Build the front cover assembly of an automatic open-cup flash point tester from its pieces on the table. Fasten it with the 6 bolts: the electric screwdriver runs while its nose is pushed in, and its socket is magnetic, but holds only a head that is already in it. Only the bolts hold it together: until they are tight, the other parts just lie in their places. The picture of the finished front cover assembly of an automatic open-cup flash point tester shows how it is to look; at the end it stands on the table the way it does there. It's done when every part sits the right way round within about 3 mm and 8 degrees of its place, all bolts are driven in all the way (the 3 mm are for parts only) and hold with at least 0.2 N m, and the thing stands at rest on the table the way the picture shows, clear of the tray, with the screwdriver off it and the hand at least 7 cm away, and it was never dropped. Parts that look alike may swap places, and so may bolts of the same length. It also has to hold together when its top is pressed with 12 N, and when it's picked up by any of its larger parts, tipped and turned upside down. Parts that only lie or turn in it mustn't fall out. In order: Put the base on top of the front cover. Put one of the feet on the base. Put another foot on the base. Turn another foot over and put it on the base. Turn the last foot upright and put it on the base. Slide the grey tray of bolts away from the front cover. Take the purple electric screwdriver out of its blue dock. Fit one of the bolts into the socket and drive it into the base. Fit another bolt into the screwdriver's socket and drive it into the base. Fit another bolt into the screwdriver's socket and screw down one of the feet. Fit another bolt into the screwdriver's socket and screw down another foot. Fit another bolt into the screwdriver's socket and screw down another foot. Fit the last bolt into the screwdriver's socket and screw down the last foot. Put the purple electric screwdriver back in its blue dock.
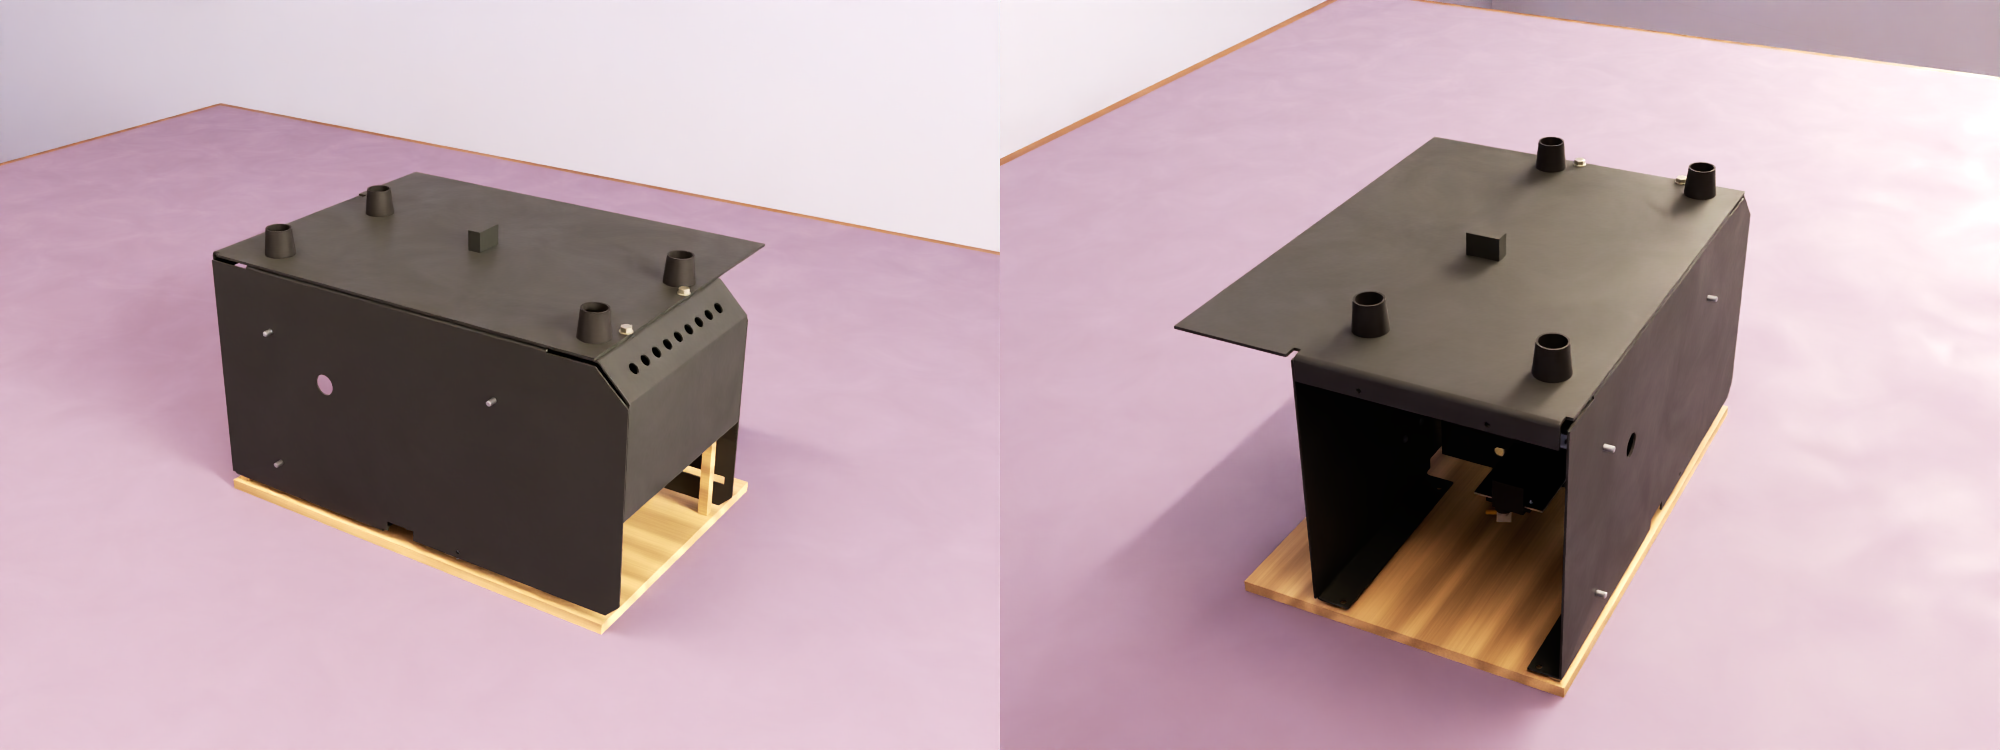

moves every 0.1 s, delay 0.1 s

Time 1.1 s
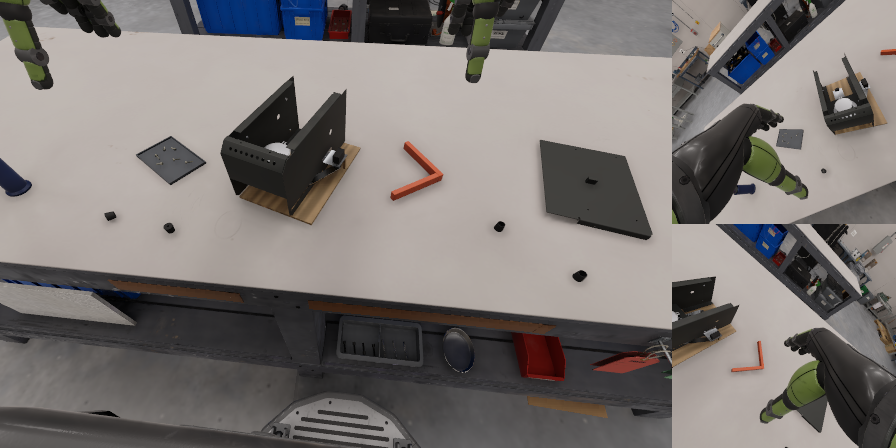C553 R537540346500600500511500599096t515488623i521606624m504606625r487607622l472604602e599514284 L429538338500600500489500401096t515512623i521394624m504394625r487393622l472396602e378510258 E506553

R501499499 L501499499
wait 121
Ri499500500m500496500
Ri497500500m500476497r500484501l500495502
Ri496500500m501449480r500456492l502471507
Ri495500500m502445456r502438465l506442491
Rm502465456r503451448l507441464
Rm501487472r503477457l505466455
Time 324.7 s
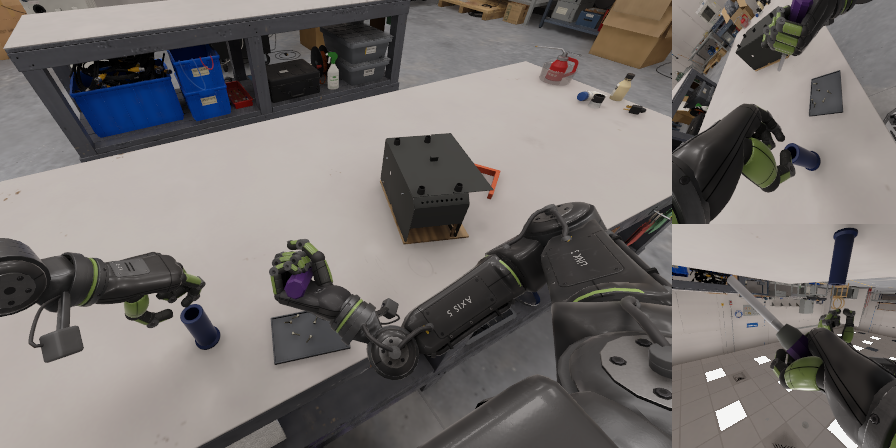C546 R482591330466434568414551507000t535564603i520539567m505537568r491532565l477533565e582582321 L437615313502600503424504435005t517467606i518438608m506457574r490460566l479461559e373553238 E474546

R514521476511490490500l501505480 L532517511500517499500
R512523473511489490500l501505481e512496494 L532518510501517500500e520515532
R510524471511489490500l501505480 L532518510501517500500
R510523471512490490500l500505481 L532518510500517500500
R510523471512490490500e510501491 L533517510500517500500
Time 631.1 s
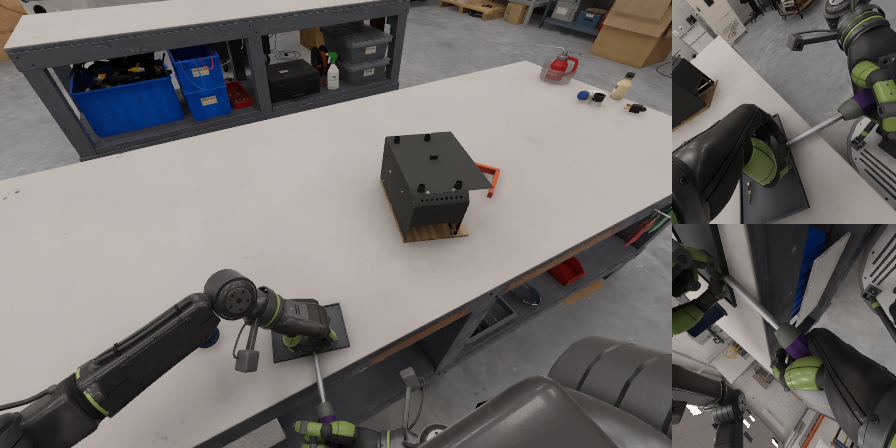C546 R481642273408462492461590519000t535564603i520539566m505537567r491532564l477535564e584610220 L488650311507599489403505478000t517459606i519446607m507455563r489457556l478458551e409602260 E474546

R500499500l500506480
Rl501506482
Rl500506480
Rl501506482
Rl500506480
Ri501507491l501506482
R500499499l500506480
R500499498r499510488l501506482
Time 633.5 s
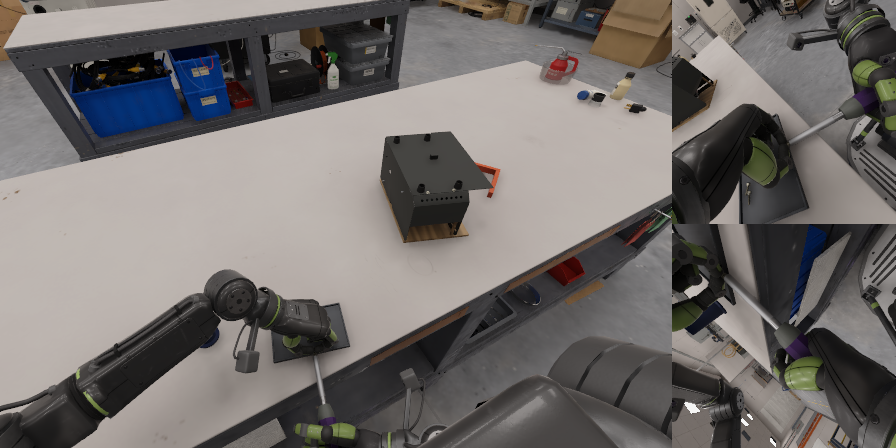C546 R482642271408462491461590519000t535564603i520539566m505537567r491532564l477535564e585610219 L488650310507599489402504478000t518459605i519446607m507456567r490458560l478460554e409602259 E474546

R501499491l500506481
R501499491l501506482 Lr500501501
R501499494l500506481 Ll500500501
R500499497l501506482
Rl500506481
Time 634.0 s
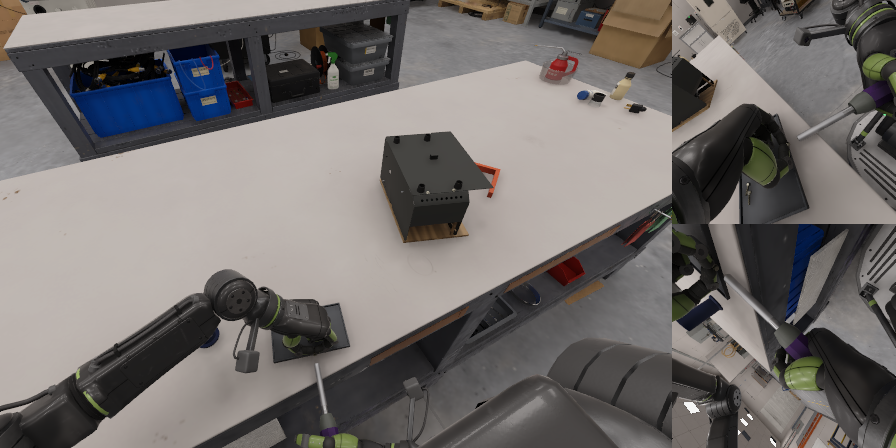C546 R482642268408462491461590519000t535564603i520539566m505537567r491532564l477535564e585608217 L488650310507599489402505478000t518459605i519446607m507456568r490459561l479460555e409602259 E474546

Rl501506482
Rl500506481
Rl501506482
Rl500506481
Rl501506482
Ri500508491l500506481
Rl501506482
Rl500506481
Rl501506482
Rl500506481
Rl501506482 L499502498t501498500i501503499
Rl500506481 L499500498t501497499m500500499r500499498l500500499
Rl501506482 L499499498m500500498l500499498e498496502
Rl500506481 L499498499i500503498m500500497r500499498
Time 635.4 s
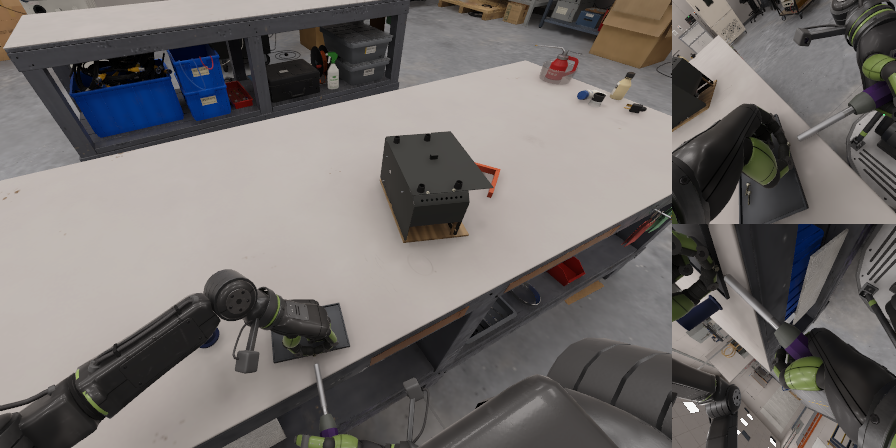C546 R482642268408462491460590519000t535564603i520539566m505537567r491532564l477535564e585608217 L488650310507599489402504479000t518459606i520446607m507456568r490459560l478460554e408601260 E474546

Rl501506482 Lr500499498l500499498
Rl500506481 L500498499m500499498
Rl501506482
Rl500506481 L500501499r500500499
Rl501506482
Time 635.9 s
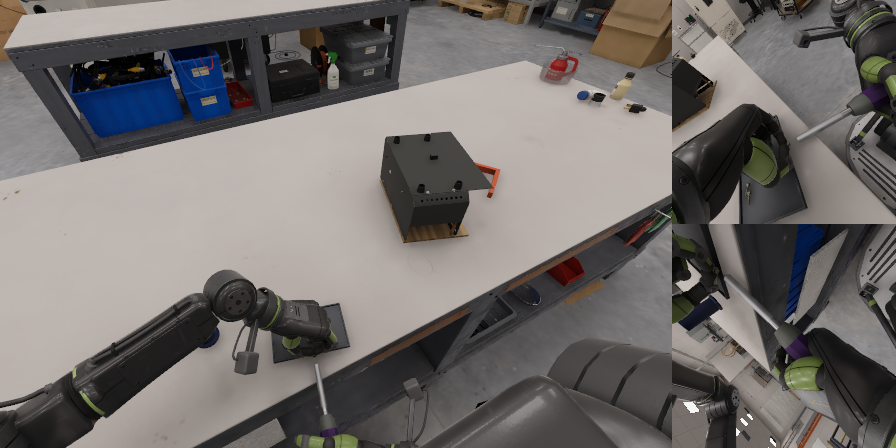C546 R482642268408462491460590519000t535564603i520539566m505537567r491532564l477535564e585608217 L488650309507599489402504478000t518459606i519446607m507455565r490458558l478459553e408601260 E474546

Rl500506481 L499502500
Rl501506482
Ri501507490l500506481 L500501500
Rl501506482
Rl500506481
Rl501506482
Rl500506481
Rl501506482 Lt500496498i501505497m500500499l501500499
Rl500506481 L499502500t500495498r500499499
Rl501506482 L499503500
Rl500506481 Lm500500499r500499499
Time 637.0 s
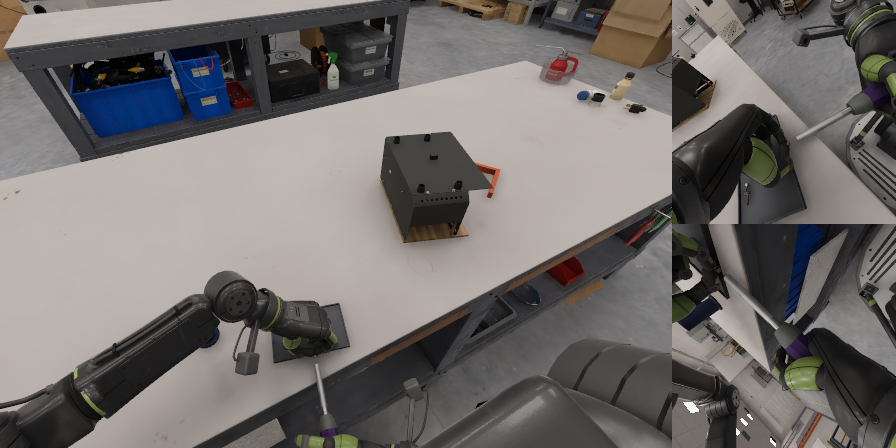C546 R482642268408462491460590519000t535564603i520539566m505537567r491532564l477535564e585608217 L488650310507599489402504478000t519459606i519446607m507455564r490457557l479459552e408601260 E474546

Ri501508491l501506482
Rl500506481 Ll500499499
Rl500506482
Rl500506481
Rl501506482
Rl500506481
hold
Rl501506482
Rl501505481
Rl501506482
Rl501505481
Ri500508491l501506482
Rl500505481
Rl501504482
R499499502r498510488
R498498504
R498498506l502504482
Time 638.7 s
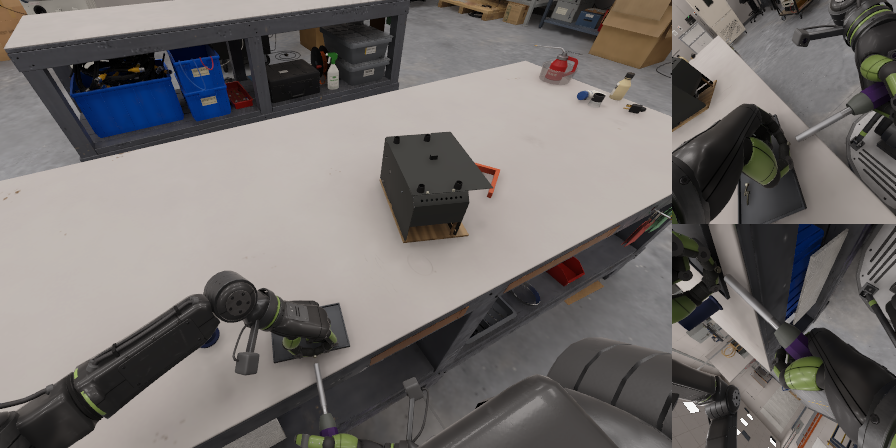C546 R482642268408462491461590519000t535564603i520539566m505537567r491532564l477535564e585608218 L488650310507599489402504478000t519459606i519446607m507455563r490457556l478458551e408601260 E474546

R499498506
R499499505l501506481
R499499503l501506482 L500503500
R499499502l500505481
R499499502l500506482
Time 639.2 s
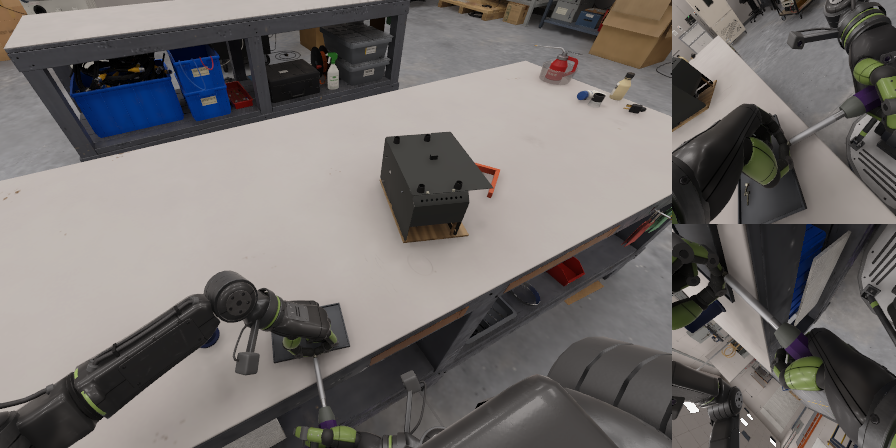C546 R482642271408462491460590519000t535564603i520539566m505537567r491532564l477535564e585609219 L488650310507599489402504478000t519459606i519446607m507455563r490457556l478458551e408601260 E474546

R499499503l500505481
R499499503l501506482
R499499504i501508491l501505481
R498500506l501506482
R497500508l501505481
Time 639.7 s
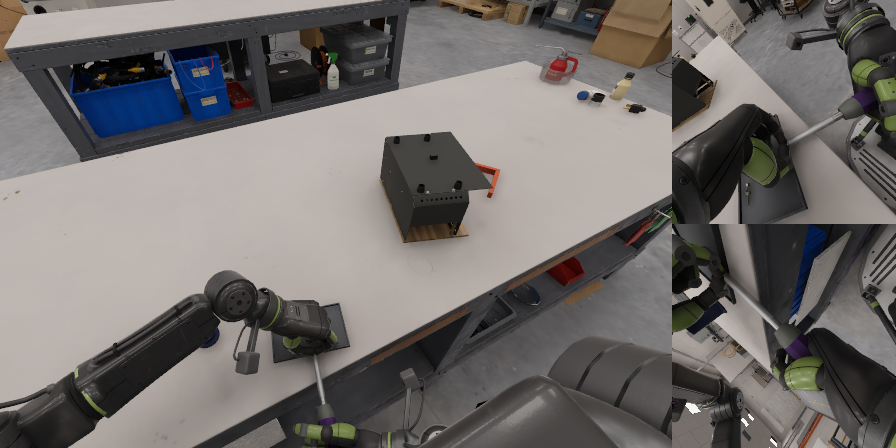C546 R481642272408462491461590519000t535564603i520539566m505537567r490532564l477535564e585610220 L488650310507599489402504478000t518459605i519446607m507455563r490457556l478458551e408601260 E474546

R496499509l501506482
R496499509l500505481 Lt501496499
Rr499511488l501506482
Rl501505481
Rl501506482 Lt502497499
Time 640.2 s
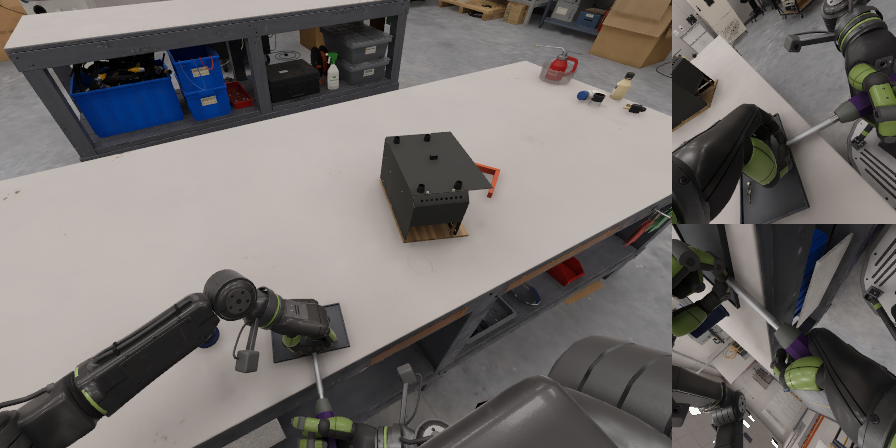C546 R480642274408462492461590519000t535564603i520539566m505537567r491532564l477535564e584611221 L488650311507599490403505478000t517459605i519446607m507455563r490457556l478458551e408601260 E474546

Rl501505481 Lt501498499i500504497m500500501l500501501
Rl501506482 Li501505497r500501501l500501502
R499499503l500505481 Lt502497499
R501499500l501506482 Ll501500500
R502499498l500505481 Lt502496499i501506496r500500499
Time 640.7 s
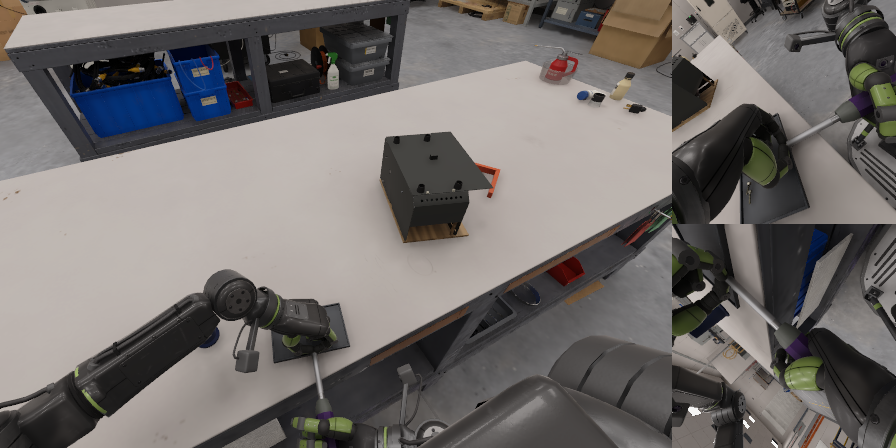C546 R480642273408462492461590519000t535564603i520539566m505537567r491532564l476535564e584611221 L488650311507599489403505478000t518459605i519446607m507455564r490458557l478459552e408601260 E474546

R501499498l501506482 Lm500500499r500499499l500500499
R501499498l501505481
R501499497l501506482 Lt501498500i501504498m499500500
Rl501505481 Lm500500502r500501501l501500501
Rl501506482 Lr500501502l501500502
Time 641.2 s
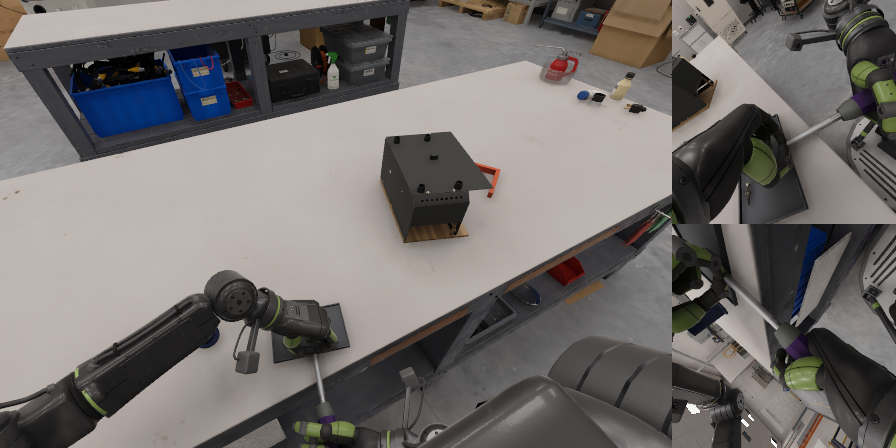C546 R481642272408462491461590519000t535564603i520539566m505537567r491532564l477535564e585610220 L488650310507599489402505478000t518459605i519446607m506455563r490457556l478459551e408601260 E474546

Rl500505481 Lm500501502l501501502
Rl501506482
Rl500505481 Lm500500501r500500501
Rl501506482 Lm500500501
R500499498l501504482
R500499497l502504482
R500499497
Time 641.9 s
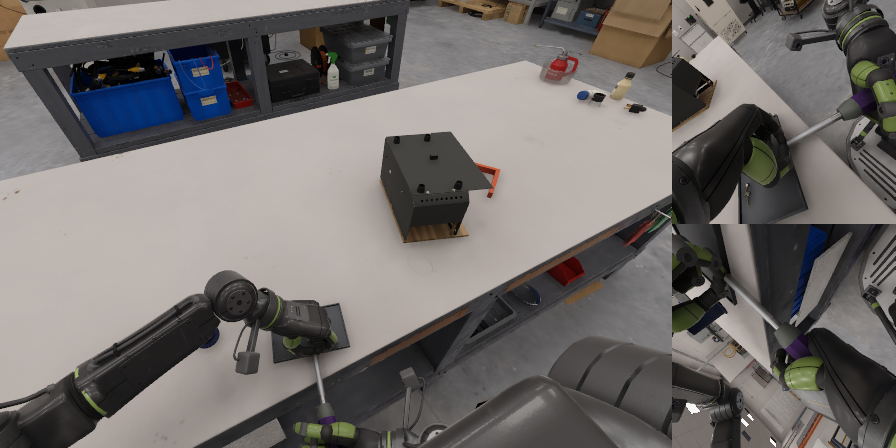C546 R481642272408462491461590519000t535564603i520539566m505537567r491532564l477535564e585610220 L488650310507599489402504478000t518459605i519446607m506456567r490458559l479460553e408601260 E474546

hold
Rl501506482
R499499499l500505481
Rl500506482
Rl500505481
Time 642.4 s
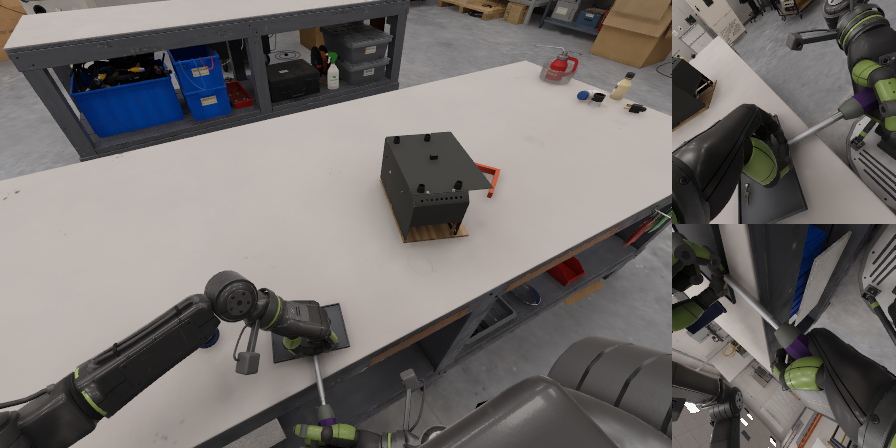C546 R481642271408462491460590519000t535564603i520539566m505537567r491532564l477535564e585610220 L488650310507599489402504478000t518459605i519446607m506456567r490458559l479460553e408601260 E474546

Rl501506482 Lm500500499r500500499
R499499501l500505481 Lt501497499i501505497l500499499
Rl501506482 Lt500498499i500503498
R499500501l500505481 Lt500499500i500501500m500500501r500500501l500500501
Rl501506482 Lt500502500i500498500m500500501r500500501l500501501
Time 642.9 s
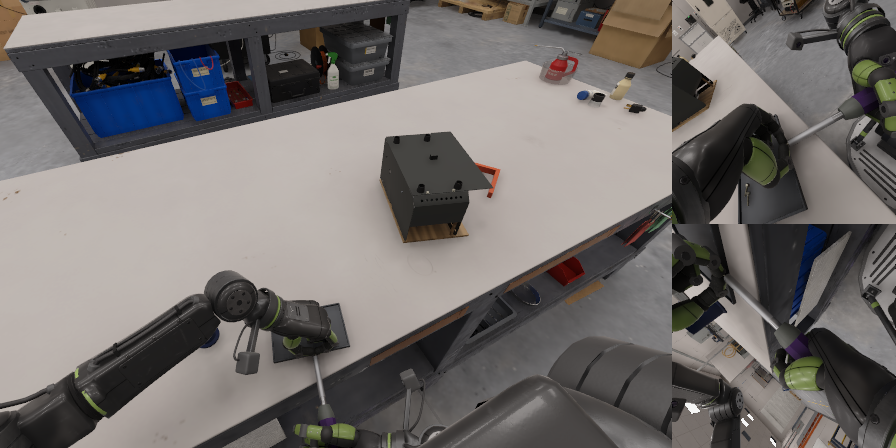C546 R481642272408462491461590519000t535564603i520539566m505537567r491532564l477535564e585610220 L488650310507599489402504478000t518459605i519446607m506456566r490458558l478459553e408601260 E474546

R499499501l500505481 Lt500504500i500496500
Rl501506482
Rl500505481
Rl501506482 L499501499t500505502i499496501
Rl501505481 L499500499
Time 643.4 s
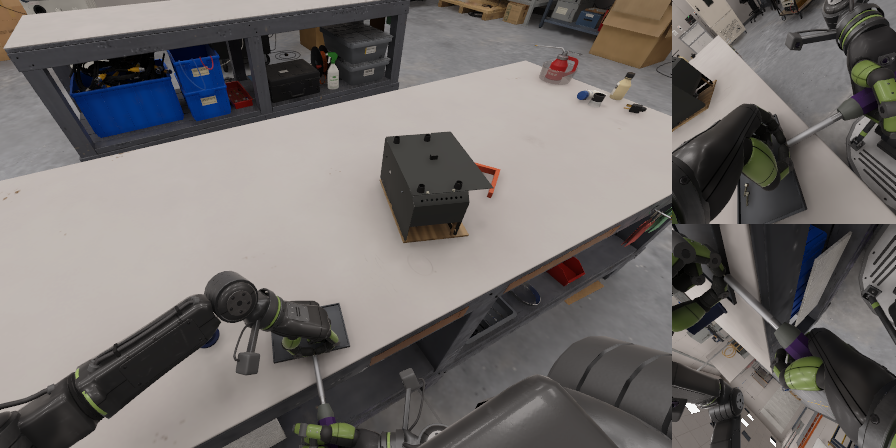C546 R481642272408462491460590519000t535564603i520539566m505537567r491532564l477535564e585610220 L488651310507599489402504478000t518462604i519443606m506456567r490458559l478460554e408601260 E474546

Rl501506482 L499499499t500507504i499495502m500500502r500500502l501500501
Rl500505481 L499498500t500507503i499495502m500500505l501501502
Rl501506482 L499495500t500507503i500498501m500500506l501502503
R500498500l501505481 L499490502t500506502m500500505r500500502
R500498498 L499485504t500501500i500501500l500500502
